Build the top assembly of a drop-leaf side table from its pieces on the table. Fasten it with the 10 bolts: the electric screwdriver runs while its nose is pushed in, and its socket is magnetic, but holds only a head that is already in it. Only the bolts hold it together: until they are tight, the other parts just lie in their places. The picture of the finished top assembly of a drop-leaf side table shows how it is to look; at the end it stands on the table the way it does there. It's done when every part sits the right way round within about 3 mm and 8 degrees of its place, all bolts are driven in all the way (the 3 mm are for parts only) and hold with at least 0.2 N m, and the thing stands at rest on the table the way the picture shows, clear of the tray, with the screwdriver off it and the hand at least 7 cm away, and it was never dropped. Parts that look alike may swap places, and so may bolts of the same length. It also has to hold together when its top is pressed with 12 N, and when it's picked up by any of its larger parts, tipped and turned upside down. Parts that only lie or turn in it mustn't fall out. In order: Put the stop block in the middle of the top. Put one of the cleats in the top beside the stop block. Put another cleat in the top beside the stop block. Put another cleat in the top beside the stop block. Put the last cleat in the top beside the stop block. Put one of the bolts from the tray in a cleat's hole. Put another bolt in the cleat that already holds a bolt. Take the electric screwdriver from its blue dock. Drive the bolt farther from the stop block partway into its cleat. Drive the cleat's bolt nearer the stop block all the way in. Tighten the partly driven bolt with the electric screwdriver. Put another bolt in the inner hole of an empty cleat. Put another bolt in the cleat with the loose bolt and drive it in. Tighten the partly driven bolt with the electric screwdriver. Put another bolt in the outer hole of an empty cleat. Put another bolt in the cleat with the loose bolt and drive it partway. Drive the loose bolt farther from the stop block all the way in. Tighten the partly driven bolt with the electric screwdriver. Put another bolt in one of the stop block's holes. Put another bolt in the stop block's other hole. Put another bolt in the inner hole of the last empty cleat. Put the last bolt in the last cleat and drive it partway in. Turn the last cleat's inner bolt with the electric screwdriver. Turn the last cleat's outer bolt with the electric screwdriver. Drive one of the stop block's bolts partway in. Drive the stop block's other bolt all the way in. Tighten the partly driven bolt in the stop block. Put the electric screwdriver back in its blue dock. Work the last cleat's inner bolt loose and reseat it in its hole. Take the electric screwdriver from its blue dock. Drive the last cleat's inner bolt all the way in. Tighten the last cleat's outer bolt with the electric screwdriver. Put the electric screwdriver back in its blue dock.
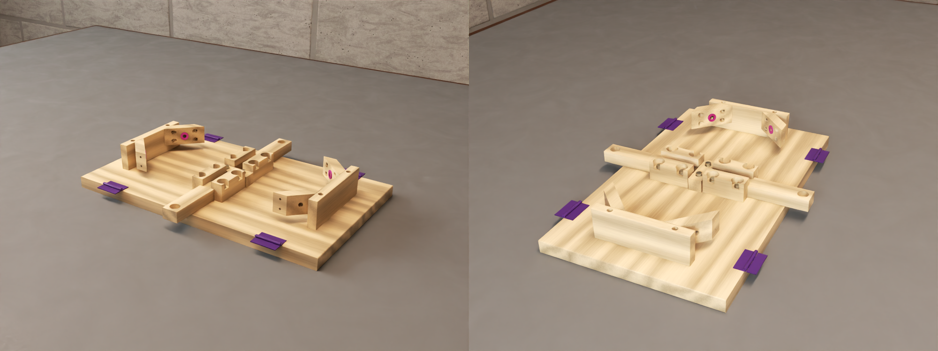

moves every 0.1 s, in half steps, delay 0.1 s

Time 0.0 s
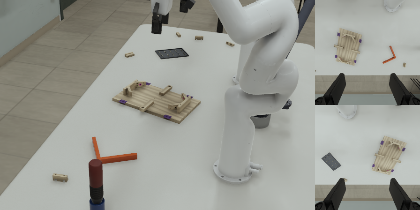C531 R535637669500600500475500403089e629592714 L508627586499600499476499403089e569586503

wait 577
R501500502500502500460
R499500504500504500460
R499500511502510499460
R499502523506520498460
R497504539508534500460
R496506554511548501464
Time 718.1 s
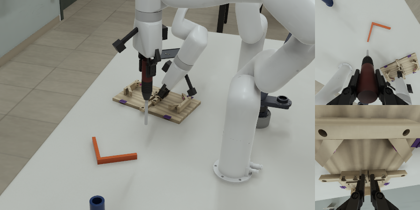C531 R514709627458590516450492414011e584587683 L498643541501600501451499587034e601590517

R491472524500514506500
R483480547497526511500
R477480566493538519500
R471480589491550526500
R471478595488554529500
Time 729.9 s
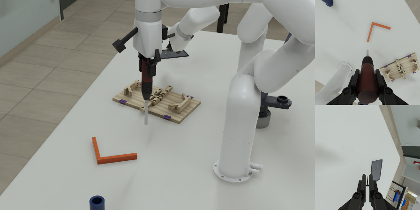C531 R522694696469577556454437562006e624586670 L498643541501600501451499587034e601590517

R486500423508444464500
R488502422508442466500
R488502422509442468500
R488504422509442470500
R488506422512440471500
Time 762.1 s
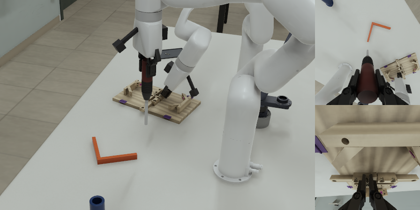C531 R517713631462590524447500415006e587587675 L498643541501600501451499587034e601590517

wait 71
R500500500500500500514
R500500500500500500505
hold
hold
hold
hold
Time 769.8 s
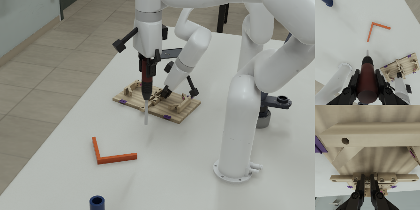C531 R517713631462590524447500415011e587587675 L498643541501600501451499587034e601590517

hold
hold
hold
hold
hold
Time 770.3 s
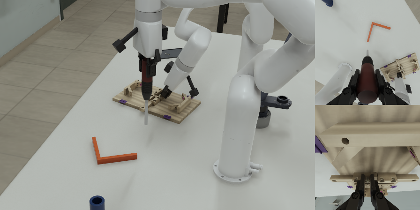C531 R517713631462590524447500415011e587587675 L498643541501600501451499587034e601590517

hold
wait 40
R500494500
R500486500
R500474500
R501468502
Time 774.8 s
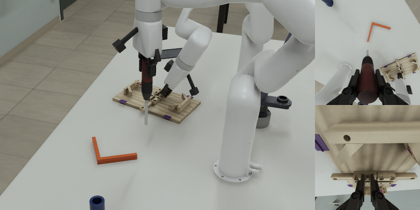C531 R517709631462589524447500415011e590586675 L498643541501600501451499587034e601590517

R500470506496506499500
R502478512494514500500
R501486523487528500500
R501488529483540499500
R499490542479552498500
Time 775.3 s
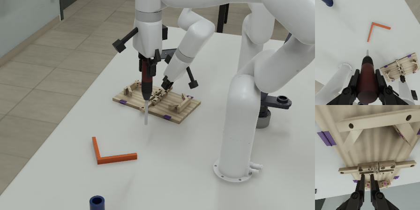C531 R518705635467591523432493427011e598584676 L498643541501600501451499587034e601590517

R499490544477558499500
R500490548477562499500
R501490544479562498500
R502490546480564498500
R502492546482564497500
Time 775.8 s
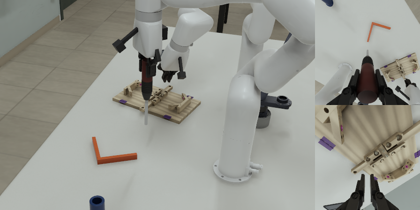C531 R518702647479596519405484475011e605583678 L498643541501600501451499587034e601590517

R502492546484564495500
R502492546486564494500
R500490548488566495500
R503492549490566495500
R500492548492566494500
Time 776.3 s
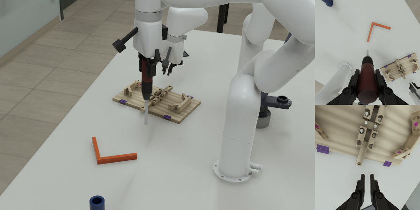C531 R519700660494599514409489540011e607583679 L498643541501600501451499587034e601590517

R502494546494566494500
R500494546496566493500
R498494547496566493500
R497494545500564494500
R502498546501566491500
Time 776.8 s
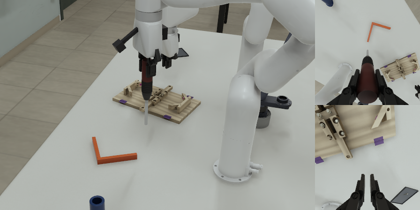C531 R519698671506599511442495582011e605583680 L498643541501600501451499587034e601590517

R500496546503566491500
R500496548503566491500
R499498544505564490500
R501500544507564489500
R501500544511564488500
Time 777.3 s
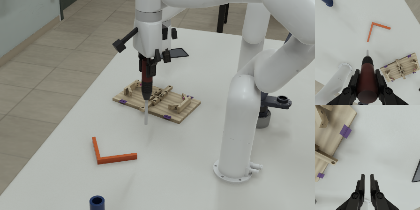C531 R519698684522597506504493600011e598584683 L498643541501600501451499587034e601590517

R502498546513564489500
R500500548513564489500
R500500548515564487500
R500502546517562486500
R500504546519562486500
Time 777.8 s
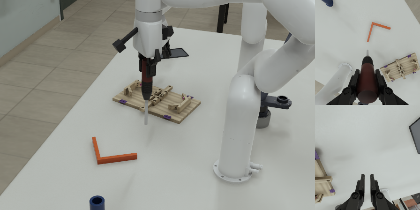C531 R519698695534594503551479583011e591585687 L498643541501600501451499587034e601590517

R499504544520562485500
R502502546522562485500
R502502546525558486500
R500504546527560485500e464516526
R500504546527558485500
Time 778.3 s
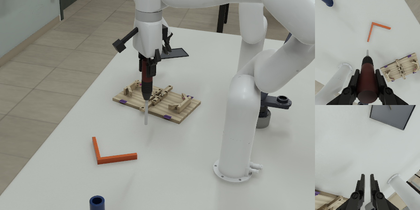C531 R519699707547588500582457538011e581589692 L498643541501600501451499587034e601590517

R499504544528556483500
R499506544530556482500
R502508546532558482500
R502506547533554483500
R502506546534552483500
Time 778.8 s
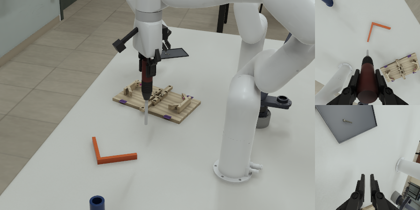C531 R520700720560580496577441476011e572595698 L498643541501600501451499587034e601590517

R500508546536552480500
R498510547538552480500
R500512546540550479500
R499510544540548479500
R502510546541548479500
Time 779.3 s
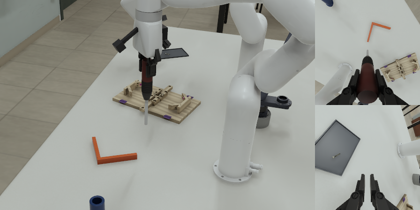C531 R520702731569572492549446431011e561604701 L498643541501600501451499587034e601590517

R502512547543546478500
R500512546546544479500
R499512544546542479500
R500512546545540477500
R501514544543538478500
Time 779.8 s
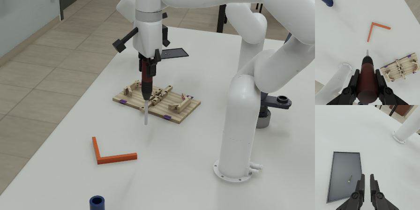C531 R520705744580559489502479402011e550618704 L498643541501600501451499587034e601590517

R499512536538532482500
R499510530531524486500
R502518518520514490500
R504524511511508494500
R501528504
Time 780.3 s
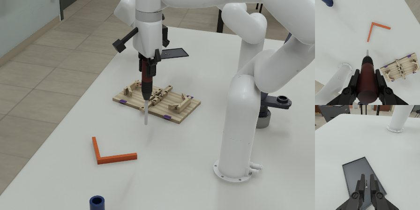C531 R520709749583554487485499401011e545629707 L498643541501600501451499587034e601590517

R501526502
R499522498
R500514500
R498504501500500500500
R500502500
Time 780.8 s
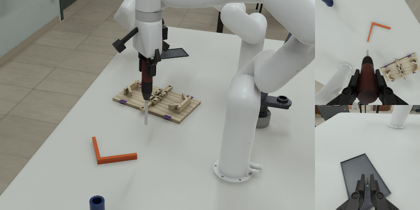C531 R520714750583554487485500401011e544632707 L498643541501600501451499587034e601590517

hold
hold
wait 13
R500502500
R500506500
R501512497
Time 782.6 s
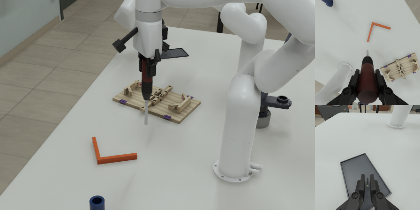C531 R520714750583554487485500401011e544632707 L498643541501600501451499587034e601590517

R501516497
R501518497
R500516500500498500500
R501510502
R501506502
